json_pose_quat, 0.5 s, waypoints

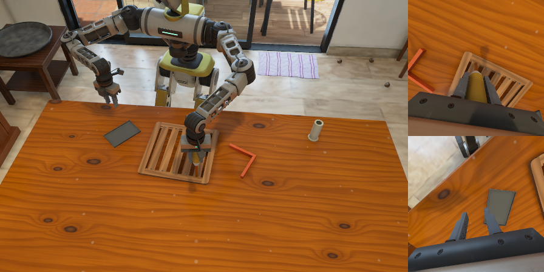R 385 -199 122, 0 0 -100, 17 99 0, 36. L 570 284 135, 2 1 -100, 35 -94 0, 31. Base. Camera 1267 555 1171, -61 -21 -77, -32 95 0
{"right": {"position": [0.385, -0.199, 0.122], "rotation": [0.001, -0.086, -0.996, -0.001], "gripper": 0.036}, "left": {"position": [0.570, 0.284, 0.135], "rotation": [0.001, -0.984, -0.177, -0.013], "gripper": 0.031}, "base": [0.000, 0.000, 0.000]}

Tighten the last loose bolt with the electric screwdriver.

{"right": {"rotation": [0.002, -0.086, -0.996, -0.001]}, "left": {"position": [0.567, 0.284, 0.137], "rotation": [0.002, -0.984, -0.176, -0.019], "gripper": 0.021}}
